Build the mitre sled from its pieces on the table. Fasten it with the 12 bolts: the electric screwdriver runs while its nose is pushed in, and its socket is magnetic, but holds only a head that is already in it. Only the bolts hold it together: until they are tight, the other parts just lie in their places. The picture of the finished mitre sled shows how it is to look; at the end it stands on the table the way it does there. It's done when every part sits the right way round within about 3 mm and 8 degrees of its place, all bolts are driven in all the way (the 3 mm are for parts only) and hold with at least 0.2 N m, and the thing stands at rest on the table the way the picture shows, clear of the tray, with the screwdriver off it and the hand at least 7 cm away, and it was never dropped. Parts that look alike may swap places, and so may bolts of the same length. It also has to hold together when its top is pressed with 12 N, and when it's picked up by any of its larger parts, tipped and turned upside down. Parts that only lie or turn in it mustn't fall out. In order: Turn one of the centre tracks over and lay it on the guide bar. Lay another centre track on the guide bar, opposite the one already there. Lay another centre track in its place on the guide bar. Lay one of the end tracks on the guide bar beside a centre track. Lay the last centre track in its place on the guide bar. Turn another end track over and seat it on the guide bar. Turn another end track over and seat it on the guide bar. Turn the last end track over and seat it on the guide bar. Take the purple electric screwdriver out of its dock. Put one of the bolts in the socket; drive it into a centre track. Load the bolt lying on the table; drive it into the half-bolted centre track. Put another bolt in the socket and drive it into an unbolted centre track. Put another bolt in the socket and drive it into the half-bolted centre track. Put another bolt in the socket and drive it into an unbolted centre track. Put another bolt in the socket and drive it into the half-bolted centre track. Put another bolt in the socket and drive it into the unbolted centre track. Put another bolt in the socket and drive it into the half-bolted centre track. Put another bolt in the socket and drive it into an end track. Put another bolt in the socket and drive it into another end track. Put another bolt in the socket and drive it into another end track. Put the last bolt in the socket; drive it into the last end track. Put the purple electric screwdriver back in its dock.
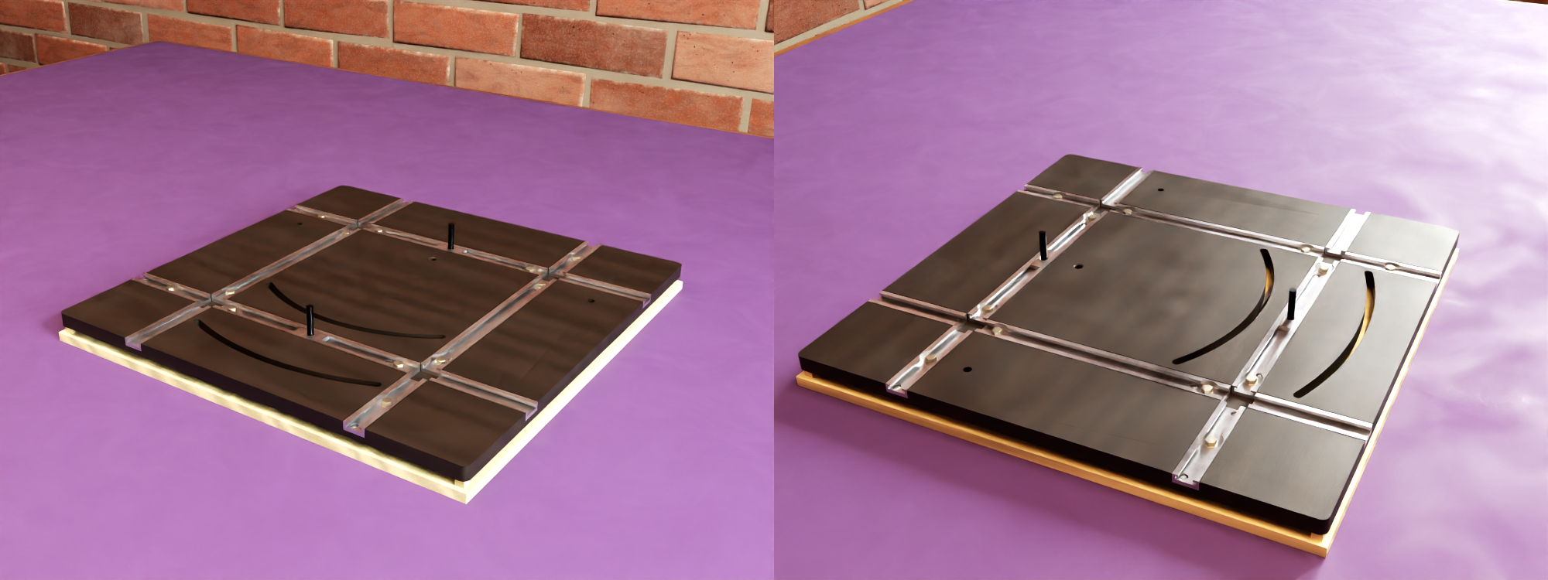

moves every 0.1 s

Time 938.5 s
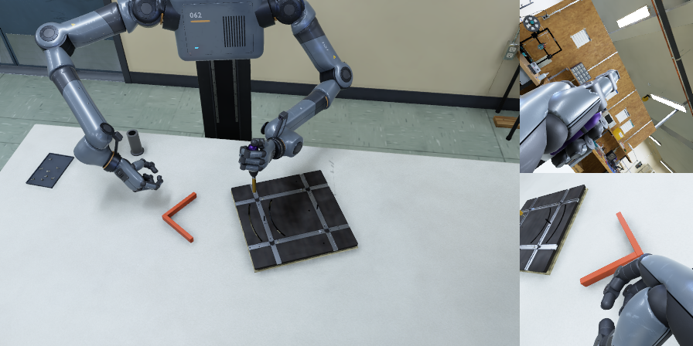C545 R421748490561552559539545420002t517533608i525560609m506544575r487541566e349667552 L485698464405474485480521596000t569406579i525453584m506464573r487463572e568713572

R480500504490474507500 L523504490500498500500
R480501504489474506500 L523503490500498499500
R481501504489474505500 L523504490500497499500
R480500504489473504500e503498493 L522503491500497500500
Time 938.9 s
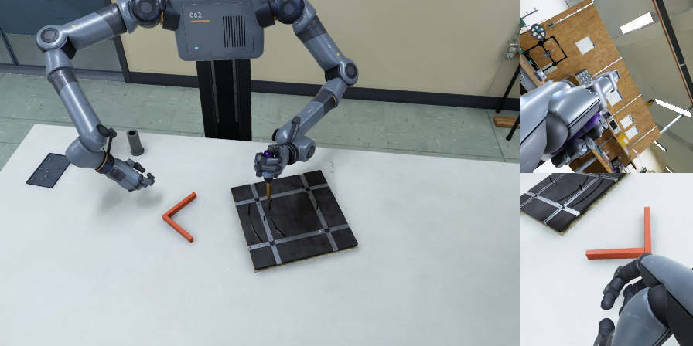C545 R412749493530567568565537434002t517533608i525560609m506544575r487541566e350668549 L496700460405474482476521595000t569406579i525453584m506464573r487463572e572709571

R480501505489473502500 L522504491500498500500
R479501506488474501500 L523504490500498500500
R480500507488474500500 L522504490500498500500
R478500507488474499500 L522503490500497499500
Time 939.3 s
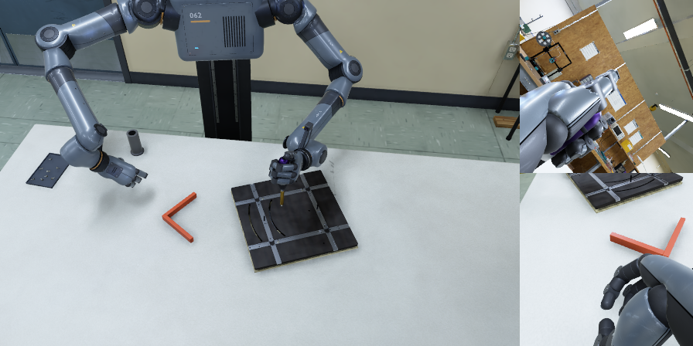C545 R401750495503580561587528459002t517533608i525560609m506544575r487541566e350667548 L506702455406474479473521594000t569406579i525453584m506464573r487463572e575706569

R477501507489474498500 L522502490500497499500
R473502508490473497500 L523503490500498500500
R469503509492473496500 L522504490500498500500
R465503510493473496500 L522504490500497499500
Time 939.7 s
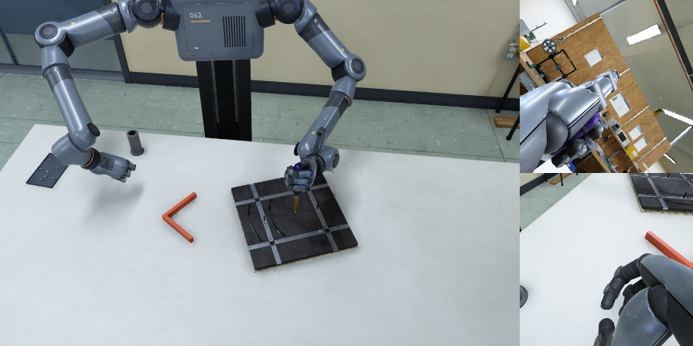C545 R388751498485588545598520494002t517533608i525560609m506544575r487541566e349666551 L516703450407474476470521593000t569406579i525453584m506464573r487463572e577703567

R460502512494473496500e498493504 L522504490500497499500
R457503512496472496500 L522504491500498500500e501494494
R455504510496471496500 L521504491500498500500
R455505511497471496500 L519507491501498499500
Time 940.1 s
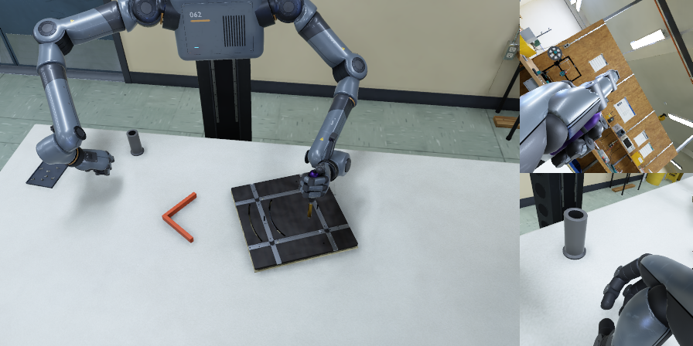C545 R368753503475592530593514534002t517533608i525560609m506544575r487541566e348665553 L525706446408474472467521592000t569406579i525453584m506464573r487463572e577701565

R454503511497472495500 L516506492500498499500
R454504513498472495500 L514509494500498500500
R454504512499472495500e498496503 L513508495500498500500
R455505512499472495500 L511508496e498500495
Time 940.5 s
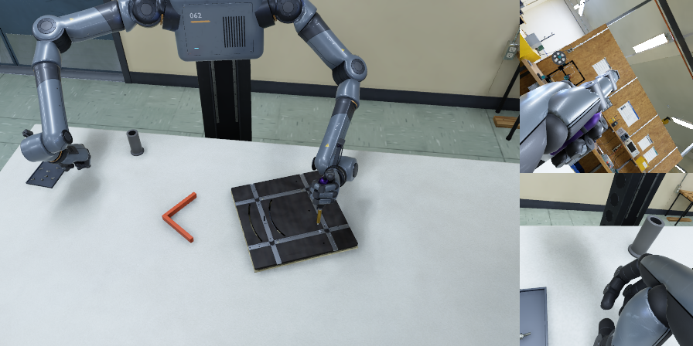C545 R348755508473595515571509570002t517533608i525560609m506544575r487541566e347663555 L532710443408474470464521591000t569406579i525453584m506464573r487463572e577701562

R456504511500472495500 L508508497
R461507509500476496500 L505508498500499499500
R467512508500481496500 L504509498
R476513506501486498500 L503506498
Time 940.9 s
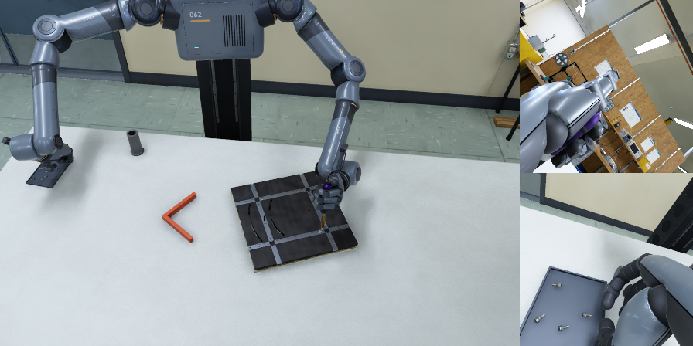C545 R332759512476597507545505589002t517533608i525560609m506544575r487541566e346663556 L534713441408474469463522591000t569406579i525453584m506464573r487463572e575701560

R486512503500491499500 L501505499
R494510501500495499500 L500504500
R498507501 L500503501
hold
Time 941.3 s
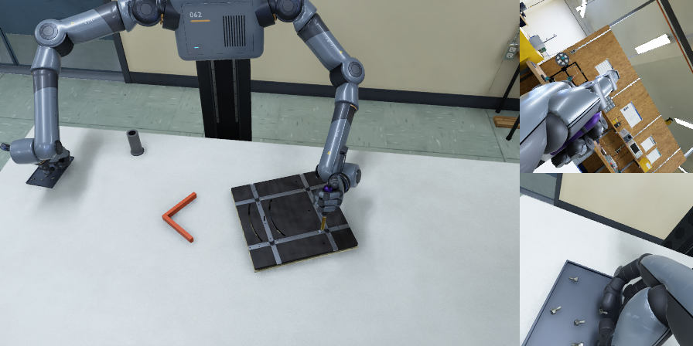C545 R329763512477597506539504592002t517533608i525560609m506544575r487541566e347666555 L534715441408474469463521591000t569406579i525453584m506464573r487463572e574702559

R500501501
hold
hold
hold
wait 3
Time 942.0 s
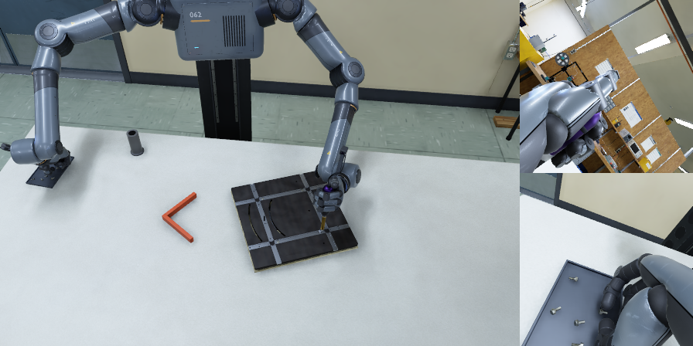C545 R329763512477597506539504592002t517533608i525560609m506544575r487541566e347666555 L534715441408474469463521591000t569406579i525453584m506464573r487463572e574702559

hold
L500500500
hold
L499500500
hold
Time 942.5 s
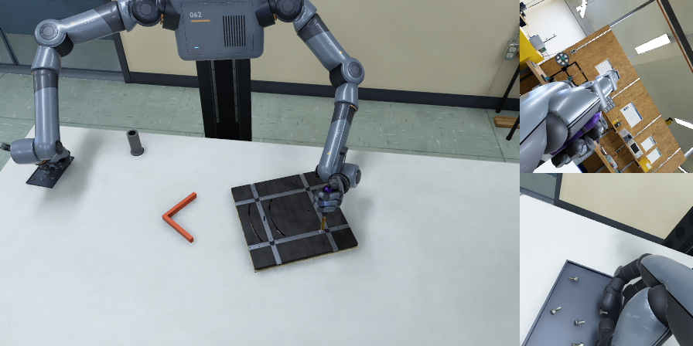C545 R329763512477597506539504592002t517533608i525560609m506544575r487541566e347666555 L534716441408474469463521591000t569406579i525453584m506464573r487463572e574702559

L499501500
L499502500
hold
L500501501
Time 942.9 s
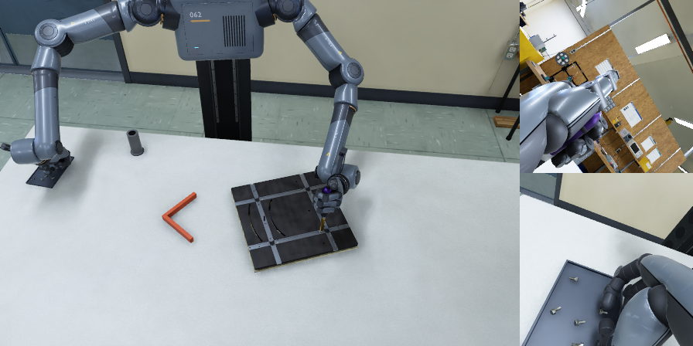C545 R329763512477597506539504592002t517533608i525560609m506544575r487541566e347666555 L534716441408474469463521591000t569406579i525453584m506464573r487463572e574702559

L500503501
L500505500
L499504500
L500499501
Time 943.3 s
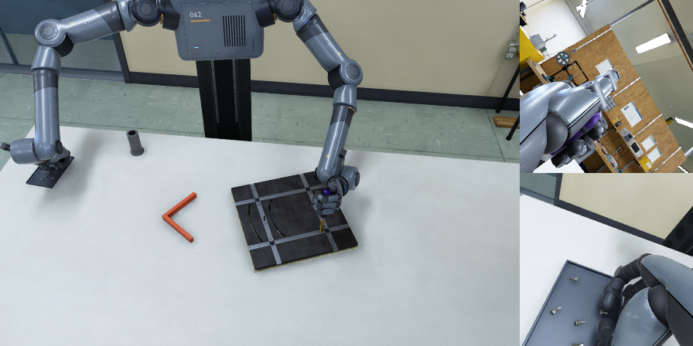C545 R329763512477597506539504592002t517533608i525560609m506544575r487541566e347666555 L534718441408474469464521591000t569406579i525453584m506464573r487463572e573703558

hold
hold
L500499500
hold
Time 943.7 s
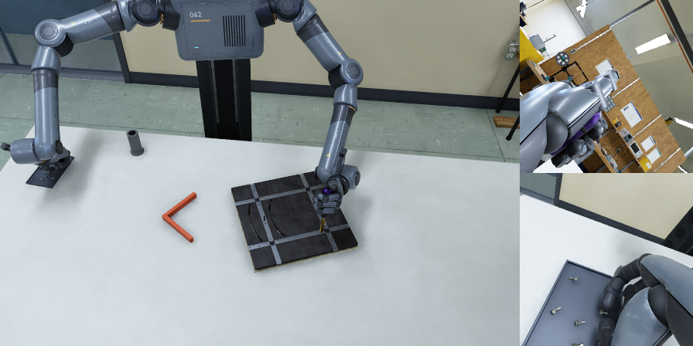C545 R329763512477597506539504592002t517533608i525560609m506544575r487541566e347666555 L534717441408474469463522591000t569406579i525453584m506464573r487463572e573702559

hold
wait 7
L499500501
L498500501
hold
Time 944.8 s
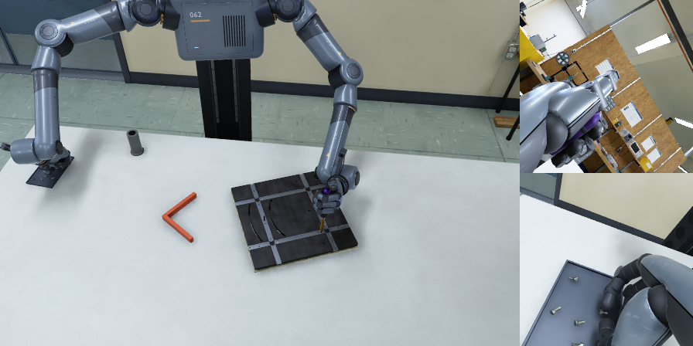C545 R329763512477597506539504592002t517533608i525560609m506544575r487541566e347666555 L534718441408474469463521591000t569406579i525453584m506464573r487463572e573703559

L499500500
L500500499
L501500499
hold
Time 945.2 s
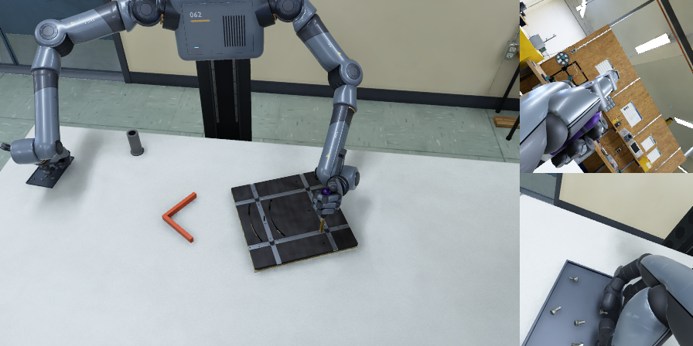C545 R329763512477597506539504592002t517533608i525560609m506544575r487541566e347666555 L534718441408474469463522591000t569406579i525453584m506464573r487463572e573703558

L502500501
L501500502
L500501503
L498500501
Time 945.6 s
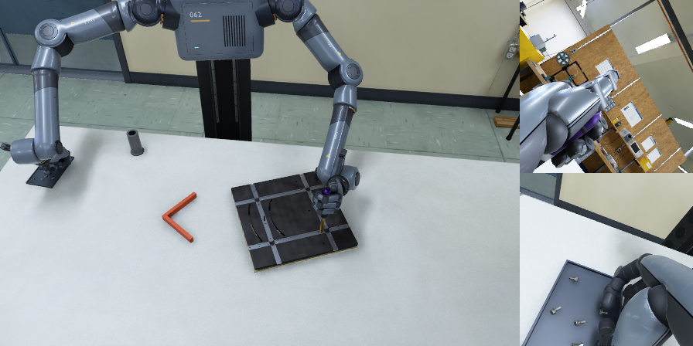C545 R329763512477597506539504592002t517533608i525560609m506544575r487541566e347666555 L534718442408474469463521591000t569406579i525453584m506464573r487463572e573703559

L498500499
L499500498
L500500498
L501500500
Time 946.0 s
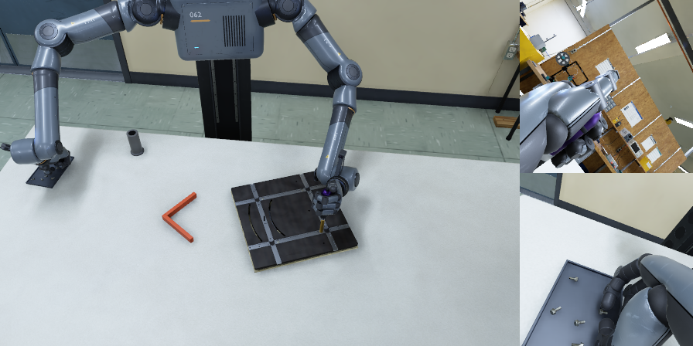C545 R329763512477597506539504592002t517533608i525560609m506544575r487541566e347666555 L534719441408474469463522591000t569406579i525453584m506464573r487463572e572703558

L502500501
L501500502
L500500502
L499500501
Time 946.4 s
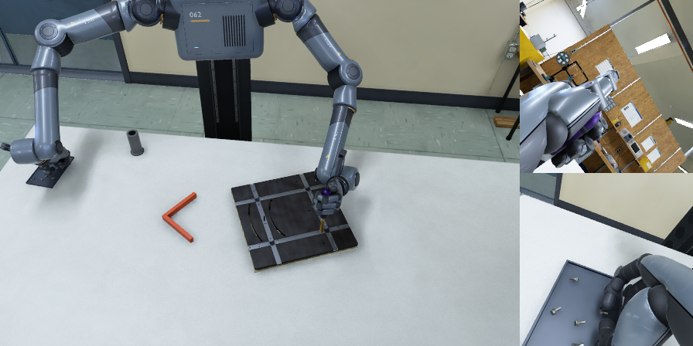C545 R329763512477597506539504592002t517533608i525560609m506544575r487541566e347666555 L534719441408474469463522591000t569406579i525453584m506464573r487463572e573703558

hold
hold
L500500499
L501500499500500500500
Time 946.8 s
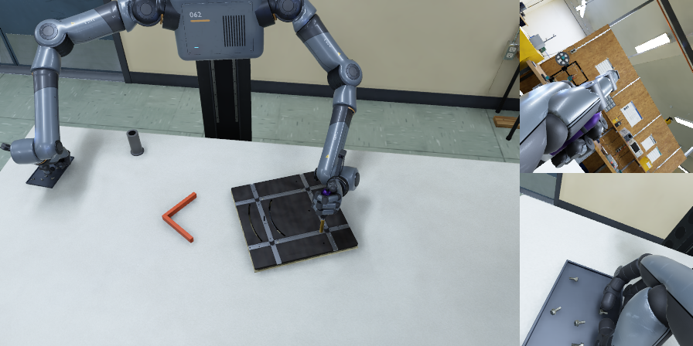C545 R329763512477597506539504592002t517533608i525560609m506544575r487541566e347666555 L534719441408474469464522591000t569406579i525453584m506464573r487463572e572703558

hold
hold
L500500501
hold
hold
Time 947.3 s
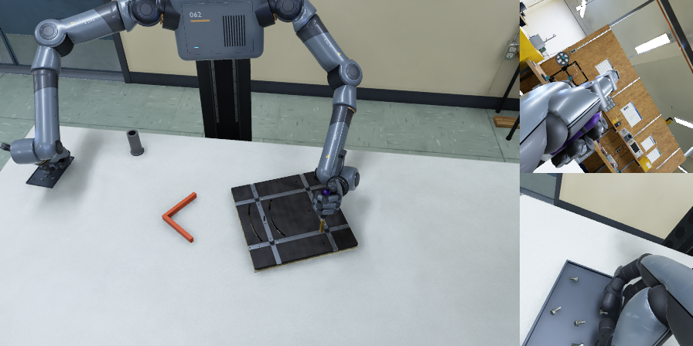C545 R329763512477597506539504592002t517533608i525560609m506544575r487541566e347666555 L534719441408474469464522591000t569406579i525453584m506464573r487463572e572703558

hold
hold
Le492510504
hold
L501502500
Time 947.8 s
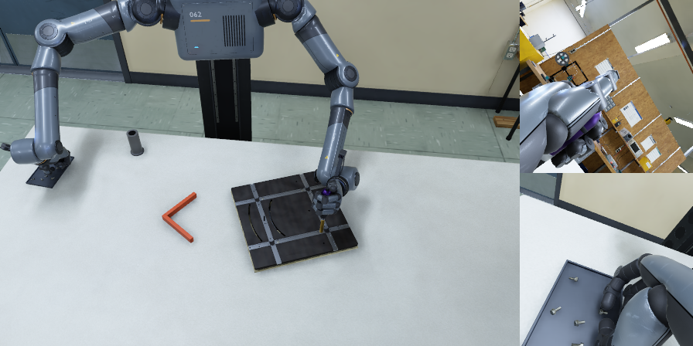C545 R329763512477597506539504592002t517533608i525560609m506544575r487541566e347666555 L534719441408474469464522591000t569406579i525453584m506464573r487463572e570705559

L501504501
L500505501
L501505501
L501505500
